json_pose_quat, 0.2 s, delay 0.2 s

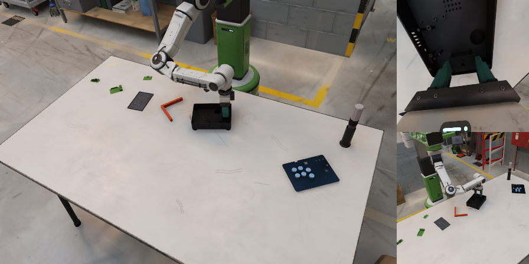R 610 287 819, 0 1 -100, -90 -43 -1, 57. Base. Camera 1633 825 1897, -56 -40 -73, -49 86 -9
{"arm": {"position": [0.610, 0.287, 0.819], "rotation": [0.005, -0.846, 0.533, 0.002], "gripper": 0.057}, "base": [0.000, 0.000, 0.000]}

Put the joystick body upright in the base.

{"arm": {"position": [0.610, 0.287, 0.817], "gripper": 0.072}}
